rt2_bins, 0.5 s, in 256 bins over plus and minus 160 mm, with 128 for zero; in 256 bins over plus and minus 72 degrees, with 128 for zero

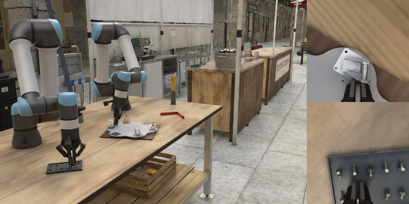R 475 -509 29, 2 -3 -100, -79 -61 0, 3. L 328 4 52, -14 -17 -97, -76 65 0, 6. Camera 1423 -1412 576, -49 84 -23, 86 50 -2

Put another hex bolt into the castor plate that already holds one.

0 128 128 143 128 128 128 255 128 128 128 128 128 128 255
